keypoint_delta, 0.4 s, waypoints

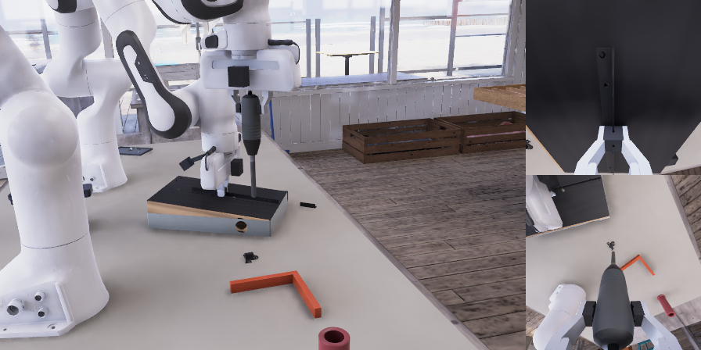R -30 163 934, 0 100 0, 89 0 -45, 38. L -117 413 1157, -1 100 0, 24 0 97, 0. Camera 486, -1 31 95, 100 4 0

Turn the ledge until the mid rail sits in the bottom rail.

R500499500534500483466500517 L501502500
